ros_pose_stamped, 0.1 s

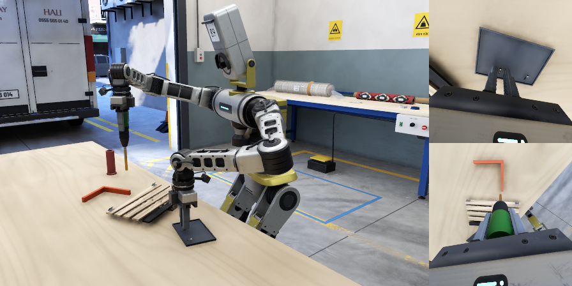R 491 -100 1040, 0 0 -100, -50 -87 -1, 37. L 371 274 788, 0 0 -100, -4 100 0, 14. Base. Camera 666 1271 1306, -36 -90 -24, -93 37 -1
right_pose: {position: {x: 0.4909, y: -0.1003, z: 1.0399}, orientation: {x: -0.966, y: 0.258, z: -0.002, w: 0.002}}
right_gripper: {position: 0.0372}
left_pose: {position: {x: 0.3715, y: 0.2744, z: 0.7875}, orientation: {x: -0.022, y: 1.000, z: 0.000, w: 0.001}}
left_gripper: {position: 0.0144}
base: {forward: 0.0000, left: 0.0000, turn_left: 0.000}

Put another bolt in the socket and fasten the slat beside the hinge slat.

right_pose: {position: {x: 0.4907, y: -0.1003, z: 1.0412}, orientation: {x: -0.966, y: 0.258, z: -0.002, w: 0.003}}
right_gripper: {position: 0.0000}
left_pose: {position: {x: 0.3705, y: 0.2741, z: 0.7785}, orientation: {x: -0.019, y: 1.000, z: 0.001, w: 0.001}}
